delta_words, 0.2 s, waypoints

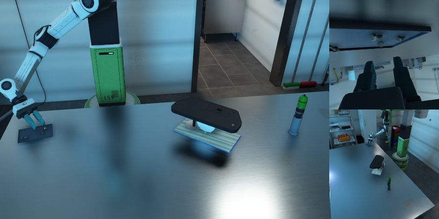R -566 795 1085, 67 53 -52, 61 1 79, 29. Base. Camera 844, 0 55 84, 100 0 0

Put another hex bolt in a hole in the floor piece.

R down 3 B500500500
